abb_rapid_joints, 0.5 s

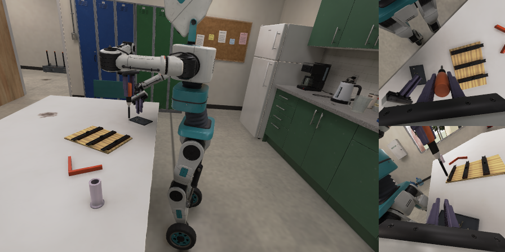R joints 60 42 -91 66 -33 75 -77, 408 -116 91, -36 83 -42, 83 8 -56, 14. L joints 89 21 -83 103 91 -97 63, 410 41 252, 0 0 -100, 33 94 0, 35. Torso joints 409. Base. Camera -102 1124 578, 11 -91 -40, -98 -16 11
T_ROB_R: MoveAbsJ [59.6,42.0,-91.4,65.8,-33.3,74.9,-77.4], vmax, fine, tool0;
T_ROB_R: g_MoveTo 13.7;
T_ROB_L: MoveAbsJ [89.5,20.7,-82.6,102.7,90.8,-97.1,62.8], vmax, fine, tool0;
T_ROB_L: g_MoveTo 35.2;
Set_torso [408.5];
Set_base [0.0,0.0,0.0];

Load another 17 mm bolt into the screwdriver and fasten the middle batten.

T_ROB_R: MoveAbsJ [76.7,37.7,-108.1,72.8,-45.3,71.4,-33.8], vmax, fine, tool0;
T_ROB_R: g_MoveTo 16.7;
T_ROB_L: MoveAbsJ [87.8,37.2,-81.8,111.0,90.6,-97.2,54.6], vmax, fine, tool0;
T_ROB_L: g_MoveTo 25.2;
Set_torso [406.6];
Set_base [0.0,0.1,0.0];
